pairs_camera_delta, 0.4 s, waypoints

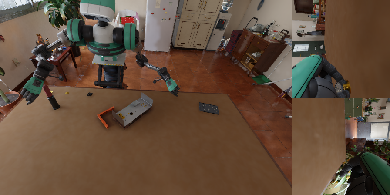R -683 14 777, -70 66 26, 37 65 -67, 23, tips 15 21 124, 15 74 125, 7 44 74, -10 40 66, -21 39 59. L 249 -27 1091, 66 57 50, -3 -64 77, 3, tips 14 -33 124, 16 -58 126, 7 -45 64, -10 -42 57, -22 -42 52. Base. Camera 1515, 7 -73 -68

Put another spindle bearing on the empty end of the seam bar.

R: position x=+0 y=+0 z=+0 grip=-1 thumb thumb_x=+0 thumb_y=+0 thumb_z=+0 index index_x=-1 index_y=-1 index_z=+0 middle middle_x=+0 middle_y=+0 middle_z=+0 ring ring_x=+0 ring_y=+0 ring_z=+0 little little_x=+0 little_y=+0 little_z=+1 | L: position x=-30 y=-45 z=-64 rotation rx=+0.6 ry=-7.3 rz=-6.8 grip=-3 thumb thumb_x=+1 thumb_y=-6 thumb_z=-1 index index_x=+1 index_y=+6 index_z=-1 middle middle_x=+0 middle_y=+1 middle_z=+3 ring ring_x=+0 ring_y=+1 ring_z=+2 little little_x=+0 little_y=+1 little_z=+1 | base forward=+0 left=+1 turn_left=+0.0
